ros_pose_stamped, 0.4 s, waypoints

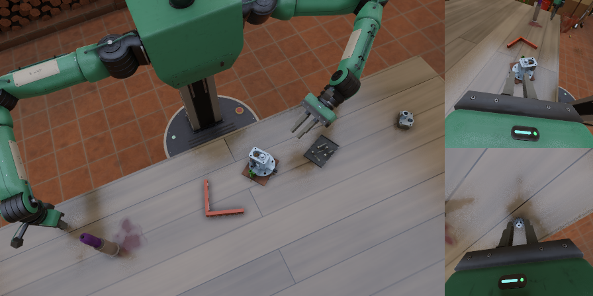R 403 -667 39, 0 0 -100, -49 -87 0, 24. L 483 190 155, 20 -84 -50, -97 -23 1, 18. Camera 897 -158 1062, -45 10 -88, 39 92 -9
right_pose: {position: {x: 0.4032, y: -0.6670, z: 0.0388}, orientation: {x: 0.968, y: -0.252, z: 0.002, w: 0.001}}
right_gripper: {position: 0.0241}
left_pose: {position: {x: 0.4835, y: 0.1899, z: 0.1554}, orientation: {x: 0.680, y: -0.534, z: 0.393, w: 0.312}}
left_gripper: {position: 0.0179}

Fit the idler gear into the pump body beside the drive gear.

right_pose: {position: {x: 0.4016, y: -0.6666, z: 0.0334}, orientation: {x: 0.968, y: -0.252, z: 0.003, w: 0.001}}
left_pose: {position: {x: 0.4835, y: 0.1900, z: 0.1554}, orientation: {x: 0.680, y: -0.534, z: 0.393, w: 0.313}}
